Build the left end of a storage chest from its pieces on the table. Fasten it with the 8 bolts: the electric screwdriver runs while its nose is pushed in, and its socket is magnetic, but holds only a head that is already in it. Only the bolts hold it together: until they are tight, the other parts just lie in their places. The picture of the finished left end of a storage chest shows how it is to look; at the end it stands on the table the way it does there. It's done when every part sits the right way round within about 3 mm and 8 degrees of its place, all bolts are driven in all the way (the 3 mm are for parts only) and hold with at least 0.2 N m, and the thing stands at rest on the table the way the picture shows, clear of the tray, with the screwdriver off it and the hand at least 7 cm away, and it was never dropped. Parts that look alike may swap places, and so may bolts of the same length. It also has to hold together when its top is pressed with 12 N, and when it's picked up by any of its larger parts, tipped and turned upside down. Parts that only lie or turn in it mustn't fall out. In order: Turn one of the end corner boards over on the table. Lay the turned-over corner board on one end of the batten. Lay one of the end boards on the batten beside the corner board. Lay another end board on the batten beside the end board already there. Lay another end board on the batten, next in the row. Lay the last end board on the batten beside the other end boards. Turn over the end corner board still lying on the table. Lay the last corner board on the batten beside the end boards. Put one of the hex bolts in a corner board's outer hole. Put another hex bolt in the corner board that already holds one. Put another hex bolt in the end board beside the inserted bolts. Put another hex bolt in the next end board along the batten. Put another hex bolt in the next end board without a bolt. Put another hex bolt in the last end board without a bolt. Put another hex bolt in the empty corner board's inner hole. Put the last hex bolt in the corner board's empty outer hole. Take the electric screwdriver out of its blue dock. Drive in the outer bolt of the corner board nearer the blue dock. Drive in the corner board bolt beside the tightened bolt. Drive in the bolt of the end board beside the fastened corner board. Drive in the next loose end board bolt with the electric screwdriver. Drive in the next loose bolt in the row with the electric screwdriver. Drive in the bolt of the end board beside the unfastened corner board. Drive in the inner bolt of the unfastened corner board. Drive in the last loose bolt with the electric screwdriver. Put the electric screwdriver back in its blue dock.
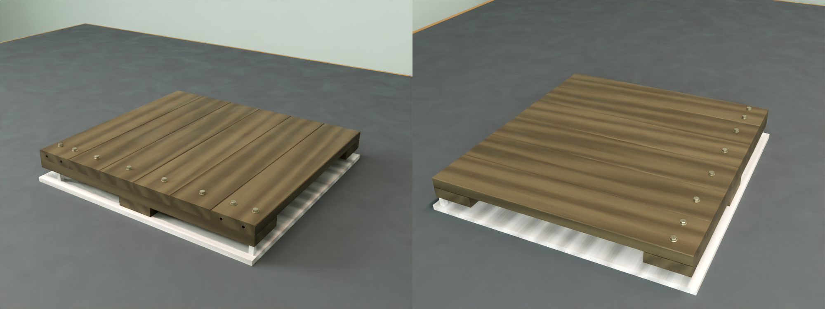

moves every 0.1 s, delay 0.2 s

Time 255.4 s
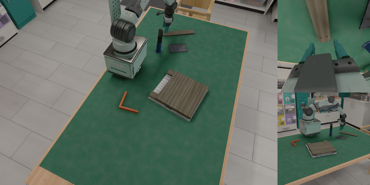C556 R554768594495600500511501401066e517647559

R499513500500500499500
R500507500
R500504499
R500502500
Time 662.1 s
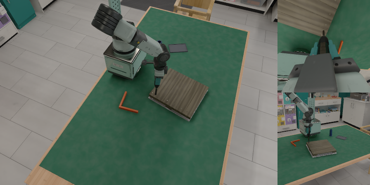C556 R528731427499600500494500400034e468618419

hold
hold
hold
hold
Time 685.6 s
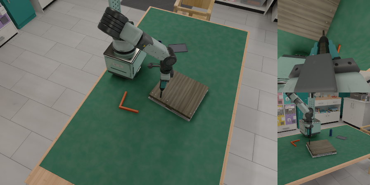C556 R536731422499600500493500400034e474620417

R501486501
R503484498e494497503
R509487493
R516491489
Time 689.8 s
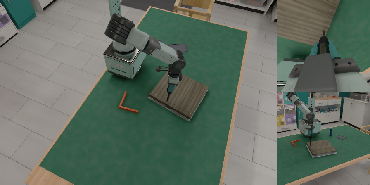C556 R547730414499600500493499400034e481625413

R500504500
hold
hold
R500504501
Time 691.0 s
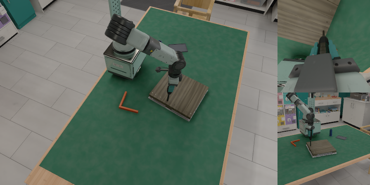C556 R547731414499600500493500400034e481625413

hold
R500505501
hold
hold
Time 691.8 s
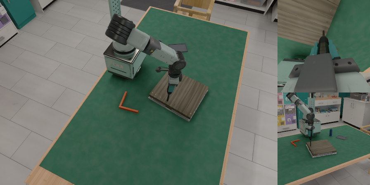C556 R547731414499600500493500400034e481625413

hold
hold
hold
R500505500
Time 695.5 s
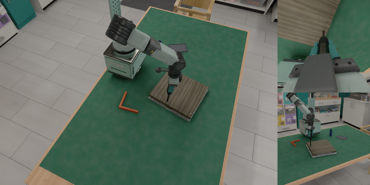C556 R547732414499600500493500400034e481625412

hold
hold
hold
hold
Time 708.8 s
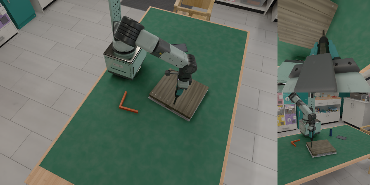C556 R558729407496600501495501400034e490627412

R500501500
hold
R499502501
hold
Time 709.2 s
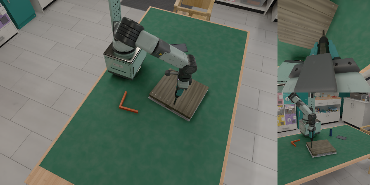C556 R558729407497600501495501400034e490628412

hold
R500501500
hold
hold
hold
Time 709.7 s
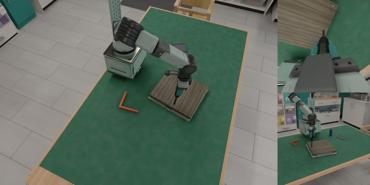C556 R558729407497600501495500400034e490628412

R499503500
R499504500
hold
R500503501
R499504500
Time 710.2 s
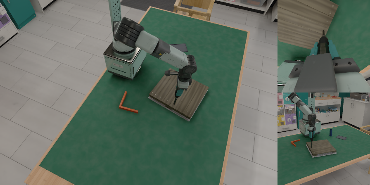C556 R558729407497600501495501400034e490628411

hold
R497504499
R498504500
R497505501
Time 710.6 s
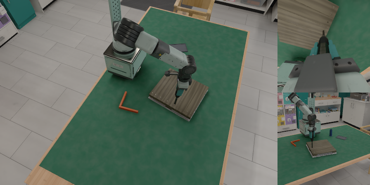C556 R558730407498600501495501400034e490628411

hold
hold
R499504501
hold
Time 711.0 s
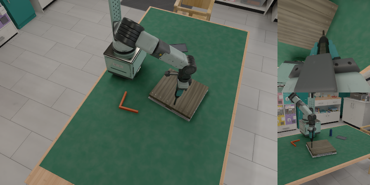C556 R558730407497600500495500400034e490628411

R499504501
R499505501
hold
hold
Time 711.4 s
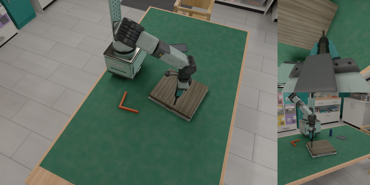C556 R558730407497600500495500400034e491628411

hold
hold
R498505501
hold
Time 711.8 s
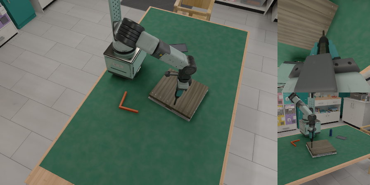C556 R558731407497600500495500400034e491629411

hold
R499505501
hold
hold
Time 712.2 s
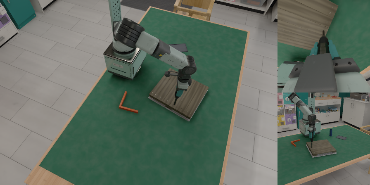C556 R558731407497600500495500400034e491629411

hold
hold
R498505501
hold
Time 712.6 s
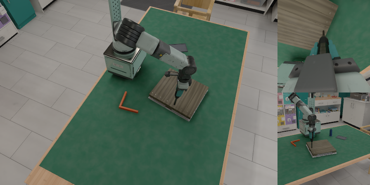C556 R558731407497600500495500400034e491629411

hold
R499505501
hold
hold
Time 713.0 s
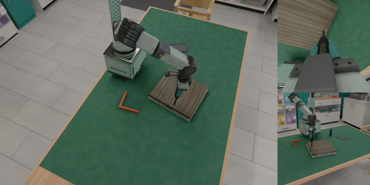C556 R558731407497600500495500400034e491629411

hold
R498505501
hold
hold
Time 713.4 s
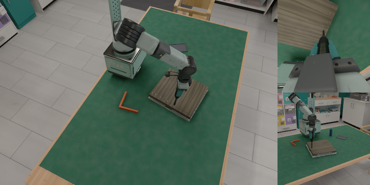C556 R558731407497600500495500400034e491629411

hold
R499505501
hold
hold
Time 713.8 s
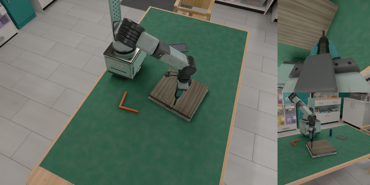C556 R558731407497600500495500400034e491629411

hold
hold
R498505501
hold
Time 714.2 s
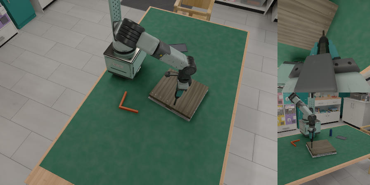C556 R558731407497600500495500400034e491629411

hold
hold
R499505501
hold
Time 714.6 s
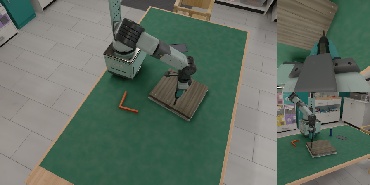C556 R558731407497600500495500400034e491629411

hold
hold
R498505501
hold
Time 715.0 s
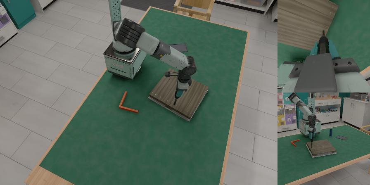C556 R558732407497600500495500400034e491629411

hold
hold
R499505501
hold
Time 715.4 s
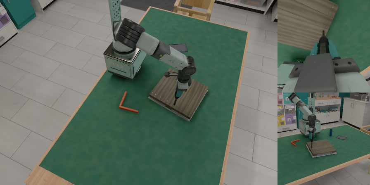C556 R558732407497600500495500400034e491629411

hold
hold
hold
R498505501
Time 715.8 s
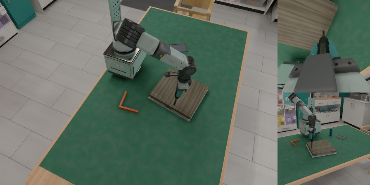C556 R558732407497600500495500400034e491629411

hold
hold
R499505501
hold
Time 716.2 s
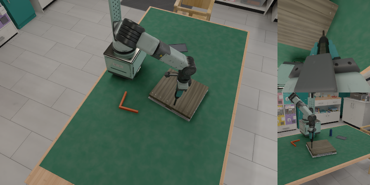C556 R558732407497600500495500400034e491629411

hold
hold
hold
hold
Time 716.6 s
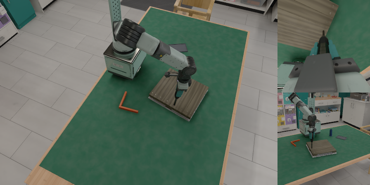C556 R558732407497600500495500400034e491629411

hold
hold
hold
Re586440594
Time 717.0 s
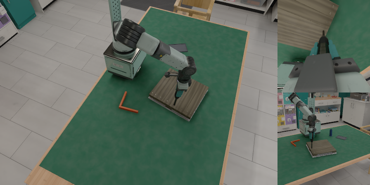C556 R558732407497600500496500400034e491629411

hold
R500500499501500500500
hold
R500501499
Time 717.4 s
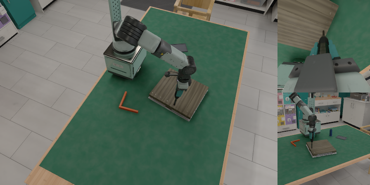C556 R558732407497600499496499400034e492627413

hold
hold
hold
hold
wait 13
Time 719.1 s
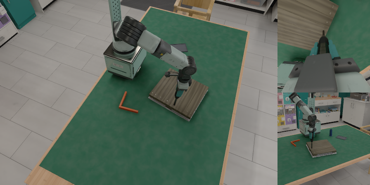C556 R558732407497600500495500400034e492627412

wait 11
R500499500
R500495500
R502490499
R504484497
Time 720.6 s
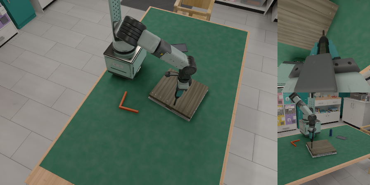C556 R558731407497600500495500400034e492627413

R512485491
R523492483
R525499483
R518503488
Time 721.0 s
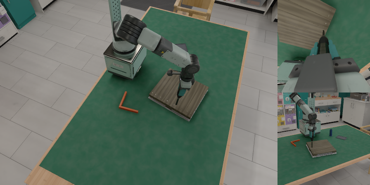C556 R565726402497600500495500400034e495628413

R510504493
R504503497
R501501499e499504497
R500501500
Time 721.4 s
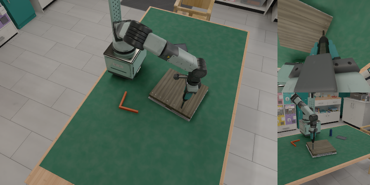C556 R568728399497600500496500400034e499631411

R500501500
R500501500
R500501500
R500501500
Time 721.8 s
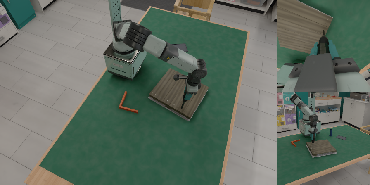C556 R569729399497600500495500400034e499633410

hold
hold
hold
hold
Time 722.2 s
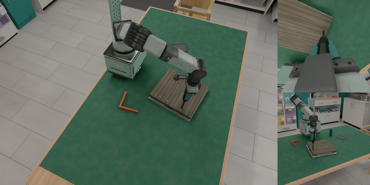C556 R569729399497600500496500400034e499633410

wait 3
R500502500
R500503500
R500504500
R499504500
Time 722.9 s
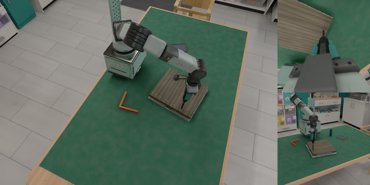C556 R569729399497600500496500400034e499633410

R499504500
hold
R500504501
R500504500
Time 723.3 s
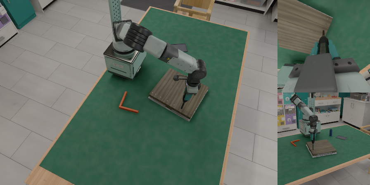C556 R569730399497600500496500400034e499633410

R500504500
hold
R499504500
hold
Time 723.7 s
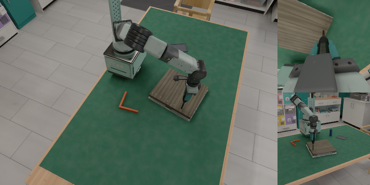C556 R569730399497600500496500400034e499633410

R499505500
hold
hold
hold
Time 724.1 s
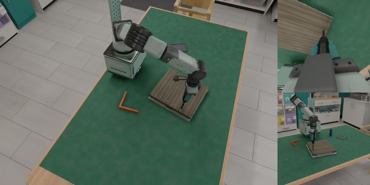C556 R569731399497600500496500400034e499634410

R500505500
hold
hold
R499505500
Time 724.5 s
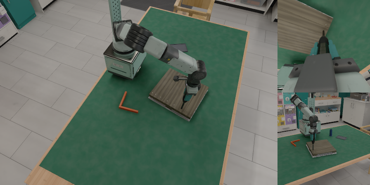C556 R569731399497600500496500400034e500634410

hold
hold
hold
hold
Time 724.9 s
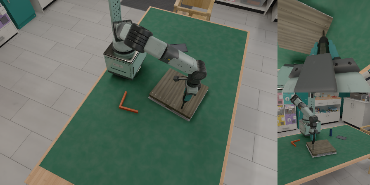C556 R569731399497600500496500400034e499634410

R499505500
hold
hold
hold
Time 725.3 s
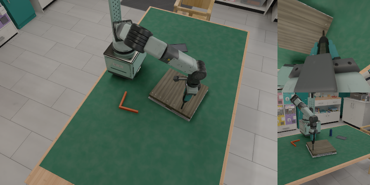C556 R569731399497600500496500400034e499634410

R499505500
hold
hold
hold
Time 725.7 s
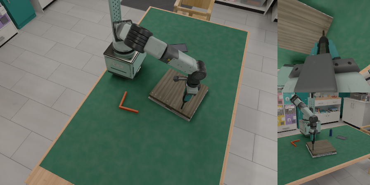C556 R569731399497600500496500400034e499634410

R499505500
hold
hold
R499505500
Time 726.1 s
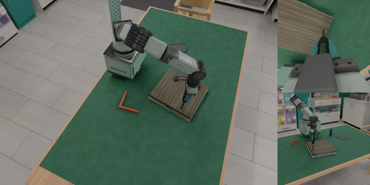C556 R569731399497600500496500400034e499634410

hold
hold
R500505500
hold
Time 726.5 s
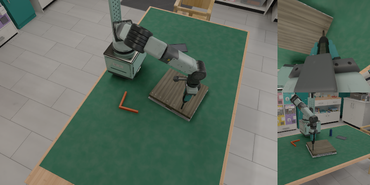C556 R569731399497600500496500400034e499634410

hold
R499505500
hold
hold
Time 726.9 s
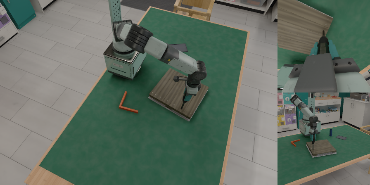C556 R569732399497600500496500400034e500634410

hold
R499505500
hold
hold
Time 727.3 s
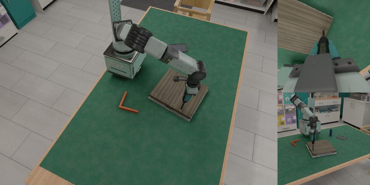C556 R569732399497600500496500400034e500634410

R499505500
hold
hold
R499505500
